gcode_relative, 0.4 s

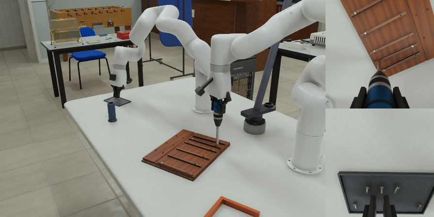R 415 -735 45, 23 8 -97, -34 94 0, 10. L 274 62 206, 0 0 -100, 0 -100 0, 37. Camera 1018 978 688, -44 -81 -39, -88 48 -3

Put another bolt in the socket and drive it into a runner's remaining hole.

T2 G91 G1 X-0.1 Y0.2 Z-4.6 A0.0 B0.0 C0.0 S27.5
